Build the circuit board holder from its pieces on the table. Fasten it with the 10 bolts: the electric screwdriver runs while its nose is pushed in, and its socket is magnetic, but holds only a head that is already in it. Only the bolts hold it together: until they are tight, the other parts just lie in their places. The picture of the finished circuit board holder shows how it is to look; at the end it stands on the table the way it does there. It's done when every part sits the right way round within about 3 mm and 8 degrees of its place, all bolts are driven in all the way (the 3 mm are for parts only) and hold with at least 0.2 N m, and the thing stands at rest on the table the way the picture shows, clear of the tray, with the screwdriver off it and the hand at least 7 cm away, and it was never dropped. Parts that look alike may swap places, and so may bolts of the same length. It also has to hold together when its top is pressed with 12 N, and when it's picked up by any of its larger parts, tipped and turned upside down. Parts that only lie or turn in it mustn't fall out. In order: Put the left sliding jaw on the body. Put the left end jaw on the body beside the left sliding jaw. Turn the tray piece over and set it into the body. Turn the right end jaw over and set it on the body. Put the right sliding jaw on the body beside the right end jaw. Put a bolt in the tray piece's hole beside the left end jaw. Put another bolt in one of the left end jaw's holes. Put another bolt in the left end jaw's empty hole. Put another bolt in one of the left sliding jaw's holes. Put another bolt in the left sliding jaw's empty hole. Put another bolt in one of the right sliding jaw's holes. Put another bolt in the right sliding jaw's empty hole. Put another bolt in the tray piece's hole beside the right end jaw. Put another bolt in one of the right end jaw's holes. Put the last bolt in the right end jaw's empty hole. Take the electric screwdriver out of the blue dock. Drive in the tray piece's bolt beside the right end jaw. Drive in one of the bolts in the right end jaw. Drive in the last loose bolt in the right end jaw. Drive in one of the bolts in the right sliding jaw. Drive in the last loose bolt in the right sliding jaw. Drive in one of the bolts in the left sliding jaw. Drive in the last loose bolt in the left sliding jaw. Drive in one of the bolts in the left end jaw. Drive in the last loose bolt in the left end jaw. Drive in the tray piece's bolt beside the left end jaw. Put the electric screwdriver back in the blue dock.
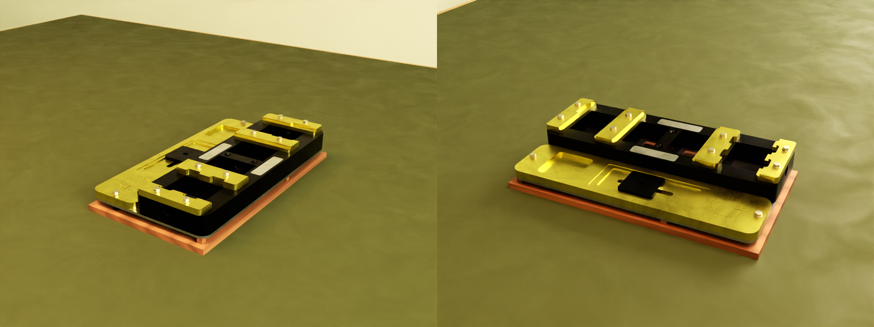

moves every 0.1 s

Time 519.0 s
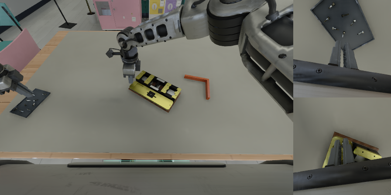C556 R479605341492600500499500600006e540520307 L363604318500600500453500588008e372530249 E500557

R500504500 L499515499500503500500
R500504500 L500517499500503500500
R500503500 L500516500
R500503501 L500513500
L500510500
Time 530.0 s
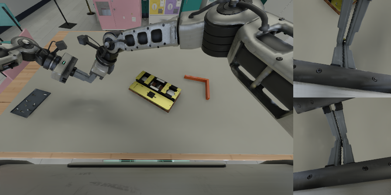C556 R438588331433574499499500600006e540527308 L437592331571571501502500400002e378539263 E500557

hold
hold
hold
hold
R500500500
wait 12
L500500500500500500514
L500500500500500500507
hold
hold
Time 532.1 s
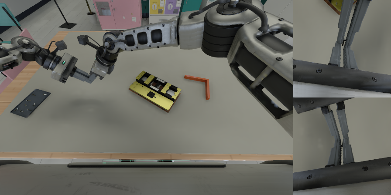C556 R438588331433574499498501600006e540527308 L437592331571571501502500400008e378539263 E500557

R503498501 L495497500500501501500
R509495502500500499500 L485493499502502502500
R517496505500500496500 L472494496506506505500
R525502509500500492500 L459502491511512510500
R531507513500500489500 L451509489514517514500
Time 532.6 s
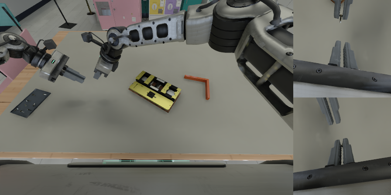C556 R445588333437578499499500600006e544524309 L426591329565576501492509401008e376536259 E500557

R535509515500500487500 L448512488514519516500
R537508517500500486500 L447512488513521517500
R538507516500500485500 L447511487512522517500
R538508516500500485500 L447511487511522516500
R538508516500500486500 L447512488509523516500
